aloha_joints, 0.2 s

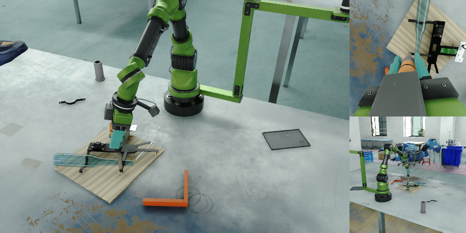R joints -8 22 -6 97 -32 61 49, 462 -31 159, 17 -25 -95, -81 -58 1, 35. Camera 1054 430 787, -73 -33 -60, -41 91 0
[-0.145, 0.381, -0.112, 1.699, -0.567, 1.068, 0.862, 0.37]

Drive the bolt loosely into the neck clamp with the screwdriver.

[-0.147, 0.383, -0.112, 1.705, -0.566, 1.058, 0.870, 0.27]
